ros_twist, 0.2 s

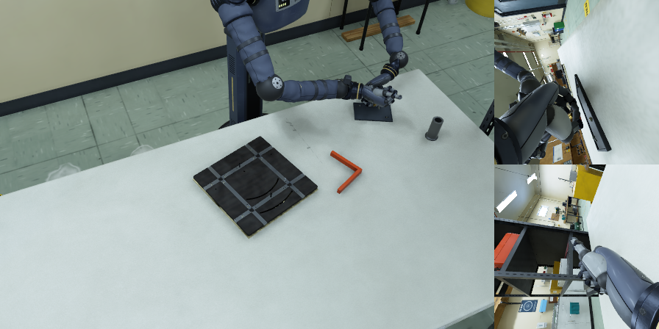R 561 162 203, 33 87 36, 92 -21 -34, 0, tips 64 96 80, 22 34 62, 5 30 59, -12 27 53, -27 39 71. L 470 171 24, 66 -56 -50, 64 77 0, 0, tips 18 -40 106, 19 -52 108, 7 -44 67, -10 -41 59, -21 -41 53. Base. Camera 1246 -1119 1369, -49 41 -77, 64 77 0

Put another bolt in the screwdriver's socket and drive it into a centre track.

right_twist: {linear: {x: 0.000, y: 0.000, z: 0.000}, angular: {x: 0.00, y: 0.00, z: 0.00}}
right_gripper: {position: 0.000}
right_thumb: {thumb_x: 0.000, thumb_y: 0.000, thumb_z: 0.000}
right_index: {index_x: 0.000, index_y: 0.000, index_z: 0.000}
right_middle: {middle_x: 0.000, middle_y: 0.000, middle_z: 0.000}
right_ring: {ring_x: 0.000, ring_y: 0.000, ring_z: 0.000}
right_little: {little_x: 0.000, little_y: 0.000, little_z: 0.000}
left_twist: {linear: {x: 0.002, y: -0.003, z: 0.012}, angular: {x: 0.00, y: 0.00, z: 0.00}}
left_gripper: {position: 0.000}
left_thumb: {thumb_x: 0.000, thumb_y: 0.000, thumb_z: 0.000}
left_index: {index_x: 0.000, index_y: 0.000, index_z: 0.000}
left_middle: {middle_x: 0.000, middle_y: 0.000, middle_z: -0.006}
left_ring: {ring_x: 0.000, ring_y: -0.001, ring_z: -0.007}
left_little: {little_x: 0.000, little_y: 0.000, little_z: 0.000}
cmd_vel: {linear: {x: 0.000, y: 0.000}, angular: {z: 0.00}}
